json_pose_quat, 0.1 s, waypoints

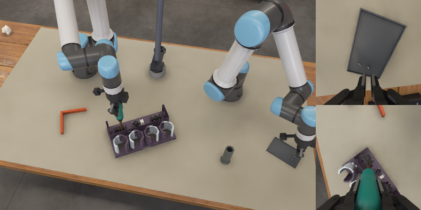R 434 -90 968, -1 2 -100, -100 8 1, 36. L 405 747 814, 4 21 -98, -98 18 0, 10. Camera 1122 219 2011, -58 -11 -81, -19 98 0
{"right": {"position": [0.434, -0.090, 0.968], "rotation": [0.004, -0.677, 0.735, 0.012], "gripper": 0.036}, "left": {"position": [0.405, 0.747, 0.814], "rotation": [0.082, -0.638, 0.763, 0.066], "gripper": 0.010}}

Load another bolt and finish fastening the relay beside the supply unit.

{"right": {"position": [0.434, -0.091, 0.966], "rotation": [0.001, -0.678, 0.735, 0.004], "gripper": 0.026}, "left": {"position": [0.404, 0.748, 0.805], "rotation": [0.083, -0.642, 0.759, 0.069]}}
